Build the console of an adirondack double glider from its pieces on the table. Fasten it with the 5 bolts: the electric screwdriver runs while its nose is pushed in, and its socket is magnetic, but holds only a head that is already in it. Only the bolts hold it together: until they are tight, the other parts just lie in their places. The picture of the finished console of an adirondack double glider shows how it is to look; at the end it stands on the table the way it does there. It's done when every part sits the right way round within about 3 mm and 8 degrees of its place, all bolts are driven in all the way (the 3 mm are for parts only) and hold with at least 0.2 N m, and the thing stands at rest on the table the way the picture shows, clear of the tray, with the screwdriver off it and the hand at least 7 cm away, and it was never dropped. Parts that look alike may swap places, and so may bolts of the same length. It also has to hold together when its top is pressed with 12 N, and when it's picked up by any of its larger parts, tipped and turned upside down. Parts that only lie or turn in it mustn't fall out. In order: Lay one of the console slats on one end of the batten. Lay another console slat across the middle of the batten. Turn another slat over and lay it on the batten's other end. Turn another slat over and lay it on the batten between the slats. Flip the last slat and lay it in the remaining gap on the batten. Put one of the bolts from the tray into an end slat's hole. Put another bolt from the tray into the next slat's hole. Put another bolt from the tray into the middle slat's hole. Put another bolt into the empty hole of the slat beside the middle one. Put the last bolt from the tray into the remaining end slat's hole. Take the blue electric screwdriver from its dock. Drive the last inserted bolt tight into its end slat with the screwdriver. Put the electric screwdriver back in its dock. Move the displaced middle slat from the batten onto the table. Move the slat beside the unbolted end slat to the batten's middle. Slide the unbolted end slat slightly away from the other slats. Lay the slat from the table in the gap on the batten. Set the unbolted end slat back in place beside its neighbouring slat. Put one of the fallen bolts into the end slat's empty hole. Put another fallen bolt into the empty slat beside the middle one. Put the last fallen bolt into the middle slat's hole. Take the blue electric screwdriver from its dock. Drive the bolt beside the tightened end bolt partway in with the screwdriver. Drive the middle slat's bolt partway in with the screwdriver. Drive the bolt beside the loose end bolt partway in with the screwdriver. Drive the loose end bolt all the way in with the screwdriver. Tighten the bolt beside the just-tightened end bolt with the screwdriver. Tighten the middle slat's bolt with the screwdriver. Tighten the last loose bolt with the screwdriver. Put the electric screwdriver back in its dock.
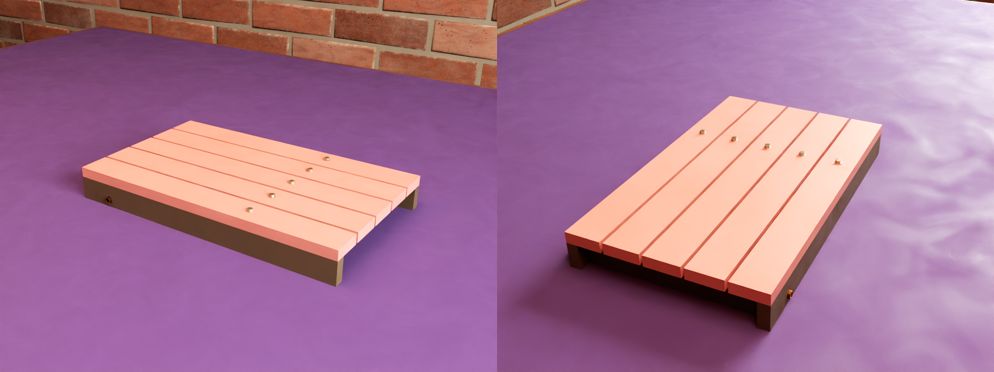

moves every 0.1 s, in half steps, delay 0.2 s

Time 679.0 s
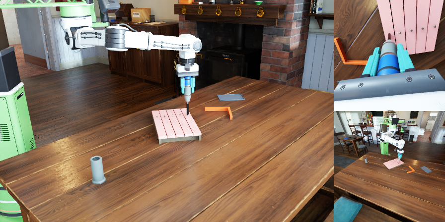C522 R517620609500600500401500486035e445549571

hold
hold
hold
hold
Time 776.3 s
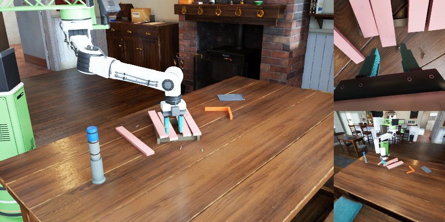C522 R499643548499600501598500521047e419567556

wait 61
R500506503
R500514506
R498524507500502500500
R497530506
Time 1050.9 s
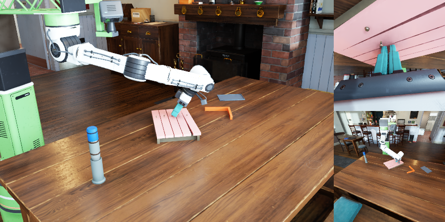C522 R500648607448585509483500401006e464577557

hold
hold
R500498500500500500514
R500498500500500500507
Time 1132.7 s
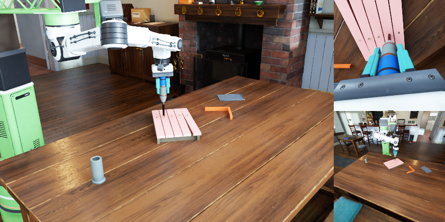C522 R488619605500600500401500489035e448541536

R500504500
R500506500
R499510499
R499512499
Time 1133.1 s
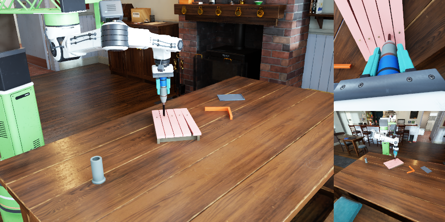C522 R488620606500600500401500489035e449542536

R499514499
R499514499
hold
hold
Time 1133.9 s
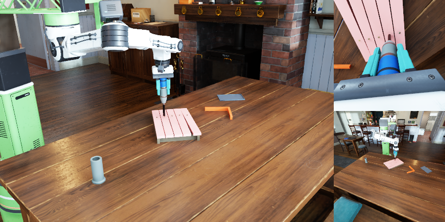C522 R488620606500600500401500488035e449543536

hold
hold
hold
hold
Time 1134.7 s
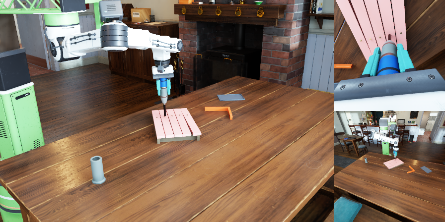C522 R489621605502600499401502489035e448543536

hold
hold
hold
hold
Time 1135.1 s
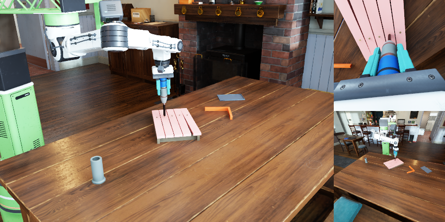C522 R489621606501600501401501489035e449543536

hold
hold
hold
hold
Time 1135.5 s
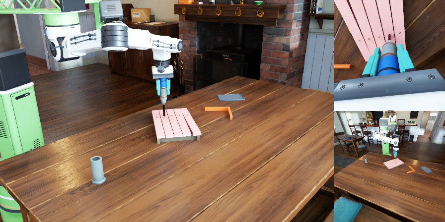C522 R488621606501600501401501488035e449543536

hold
hold
hold
hold
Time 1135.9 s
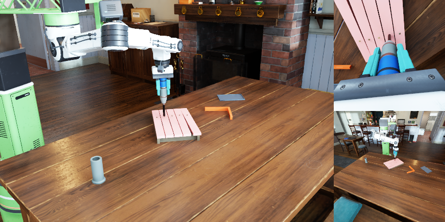C522 R488621605500600500401500488035e449543536

hold
hold
hold
hold
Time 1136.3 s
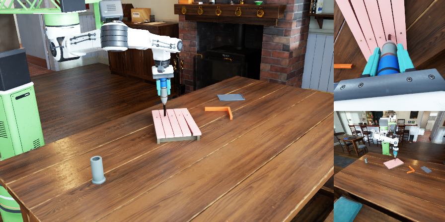C522 R489621605502600499401502489035e448543536

hold
hold
hold
hold
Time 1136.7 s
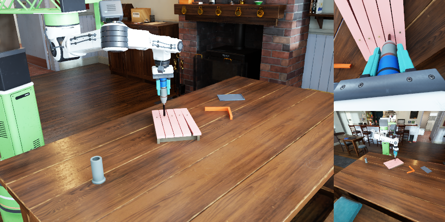C522 R489621606501600501401501489035e449543536

hold
hold
hold
hold
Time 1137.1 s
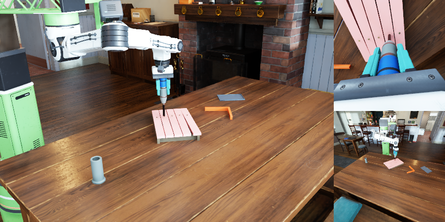C522 R488621606500600500401500488035e449543536

hold
hold
hold
hold
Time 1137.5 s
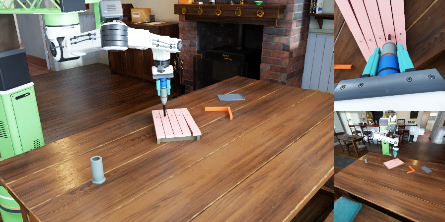C522 R488621605501600499401501489035e449543536

hold
hold
hold
hold
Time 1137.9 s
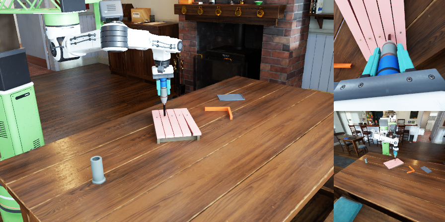C522 R489621606502600501401502489035e448543535

hold
hold
hold
hold
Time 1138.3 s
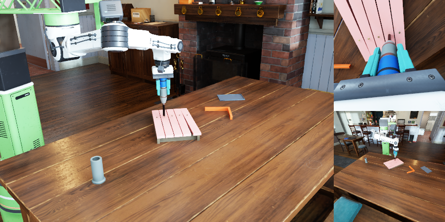C522 R488621606501600501401501488035e449543536

hold
hold
hold
hold
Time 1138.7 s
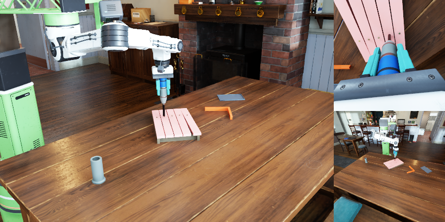C522 R488621606500600500401500488035e449543536

hold
hold
hold
hold
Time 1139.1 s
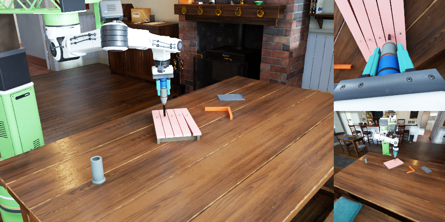C522 R488621605501600499401501489035e449543536

hold
hold
hold
hold
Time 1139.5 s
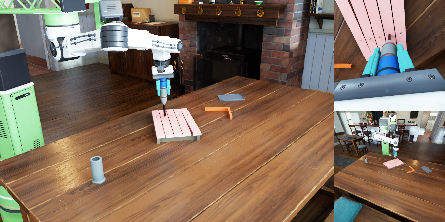C522 R489621605502600500401502489035e448543535

hold
hold
hold
hold
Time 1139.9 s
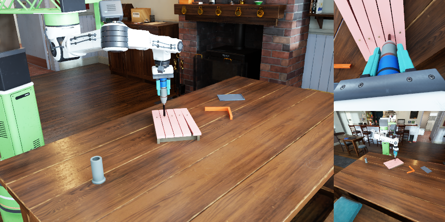C522 R489621606501600501401501489035e449543536

hold
hold
hold
hold
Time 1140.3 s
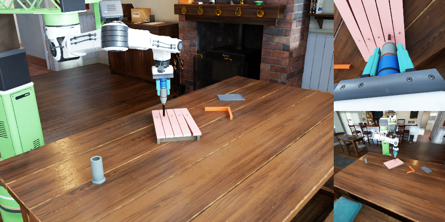C522 R488621606500600500401500488035e449543536

hold
hold
hold
hold
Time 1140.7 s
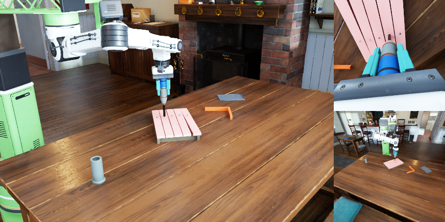C522 R488621605500600500401500489035e449543536

hold
hold
hold
hold
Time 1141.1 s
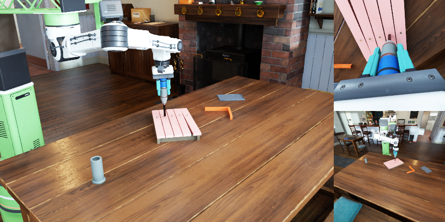C522 R489621605502600500401502489035e448543536

hold
hold
hold
hold
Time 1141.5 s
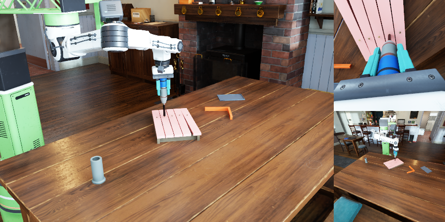C522 R489621606501600501401501489035e449543536

hold
hold
hold
hold
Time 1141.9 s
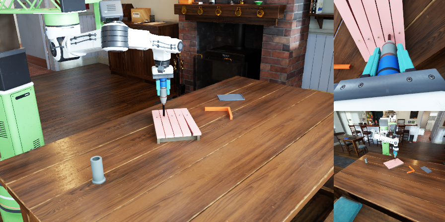C522 R488621606500600501401500488035e449543536

hold
hold
hold
hold
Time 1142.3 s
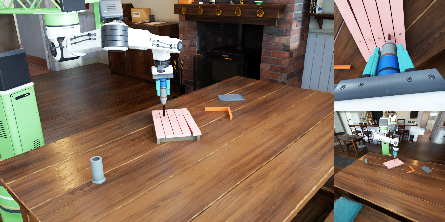C522 R488621605500600499401500489035e449543536

hold
hold
hold
hold
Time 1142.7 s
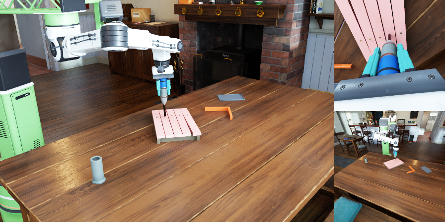C522 R489621605502600500401502489035e448543536

hold
hold
hold
hold
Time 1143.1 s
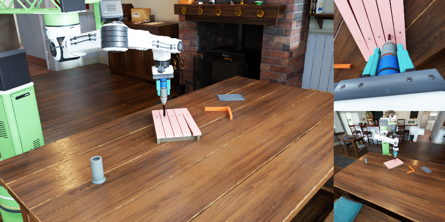C522 R489621606501600501401501489035e449543536

hold
hold
hold
hold
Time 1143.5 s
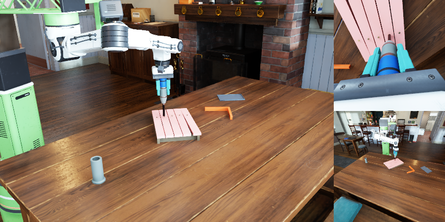C522 R488621606500600501401500488035e449543536

hold
hold
hold
hold
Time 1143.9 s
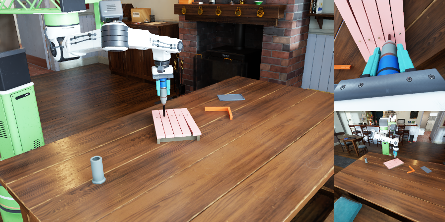C522 R488621606500600500401500488035e449543536

hold
hold
hold
hold
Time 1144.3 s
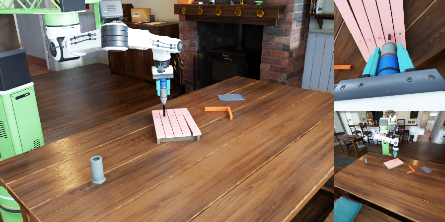C522 R488621605500600500401500489035e449543536

hold
hold
hold
hold
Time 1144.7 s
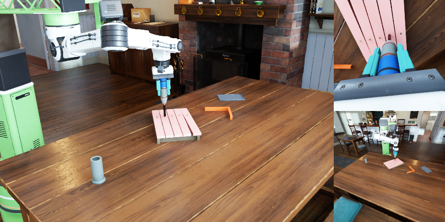C522 R488621605501600499401501489035e449543536

hold
hold
hold
hold
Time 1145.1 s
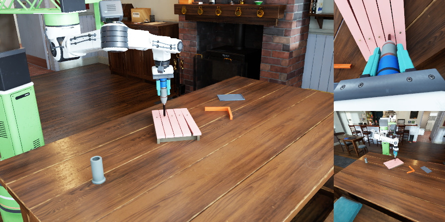C522 R489621606501600501401501489035e448543535

hold
hold
hold
hold
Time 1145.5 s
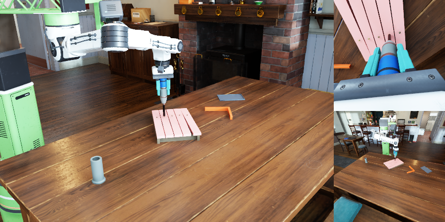C522 R488621606501600501401501489035e449543536

hold
hold
hold
hold
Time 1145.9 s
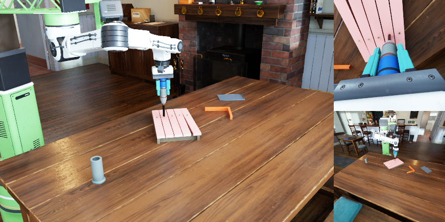C522 R488621606500600500401500488035e449543536

hold
hold
hold
hold
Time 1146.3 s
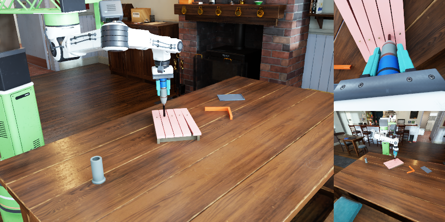C522 R488621605500600500401500489035e449543536

hold
hold
hold
hold
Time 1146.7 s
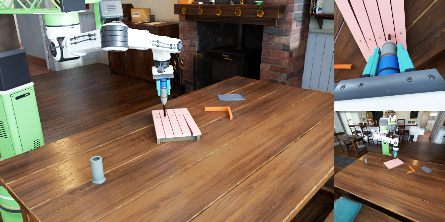C522 R489621605501600499401501489035e449543536

hold
hold
R496506498
R496500501
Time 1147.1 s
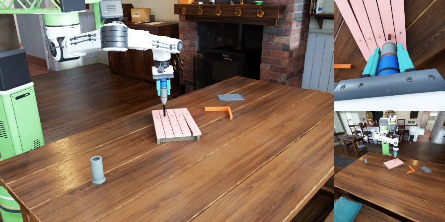C522 R489621605502600500401502489035e448543535

R499492501
R499486499
R499484501
R501482507
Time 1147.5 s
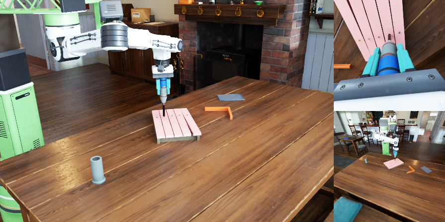C522 R488620605500600500401500489035e448543536

R501488510
R501492510
hold
hold
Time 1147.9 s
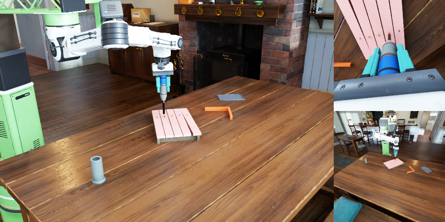C522 R488617607500600500401500489035e449541537

hold
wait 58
R500500497
R500504494
R500506492
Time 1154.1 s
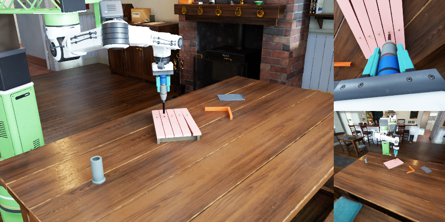C522 R488617607500600500401500489035e449541537

R500504494
R500502497
R500502500
hold
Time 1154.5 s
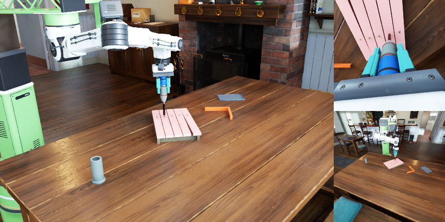C522 R488619606500600500401500489035e449542536

R500498500
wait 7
R499500499
hold
R500502500
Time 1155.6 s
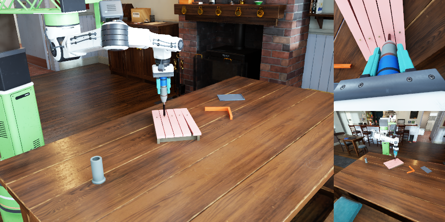C522 R489619606500600500401500489035e449542536

hold
R499502501
R499502501
R500504500
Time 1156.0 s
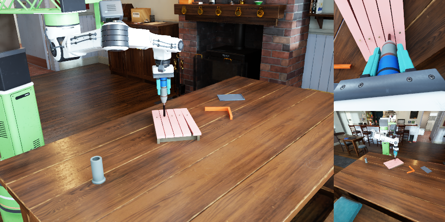C522 R489620606500600500401500489035e449543536

hold
hold
hold
hold
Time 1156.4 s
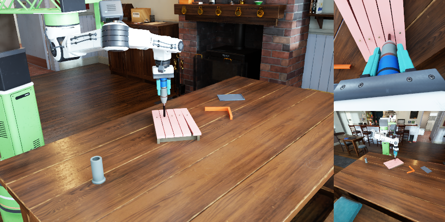C522 R489621606500600500401500489035e449543536

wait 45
R500504500
R499506499
R499508499
R499508499
hold
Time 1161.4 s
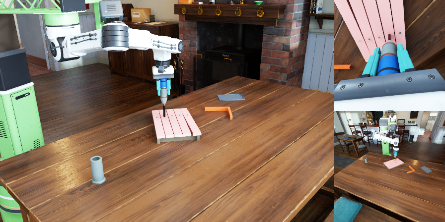C522 R489621606500600500401500489035e449543536

R500506500
hold
R500506500
hold
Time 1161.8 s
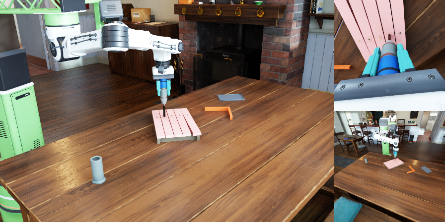C522 R489622606500600500401500489035e449543536

hold
R499506499
hold
hold
